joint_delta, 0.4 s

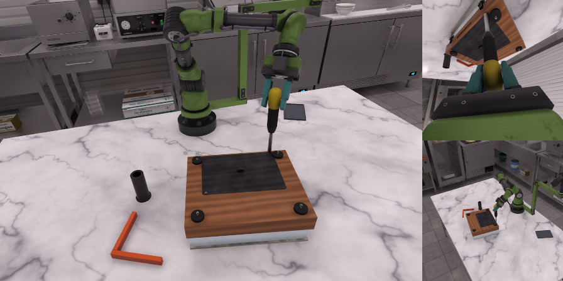R joints 24 40 94 100 151 -124 -23, 386 160 272, 45 -37 -81, 64 77 0, 39. Camera 941 -127 592, -80 16 -58, 23 97 -5

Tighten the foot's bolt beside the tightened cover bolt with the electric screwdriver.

R500497498495505500496490
